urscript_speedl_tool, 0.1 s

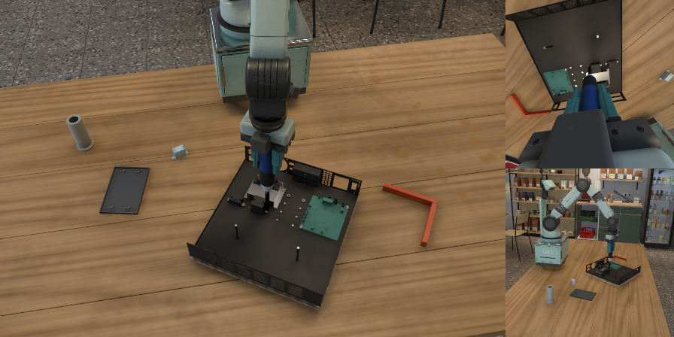R 16 688 593, 0 100 1, -92 0 39, 33. Camera 892, -2 76 64, 100 2 0

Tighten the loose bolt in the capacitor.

speedl(in_tool([0.002, 0.004, 0.008, 0.00, 0.00, 0.00]), a=5)
rq_move(254)
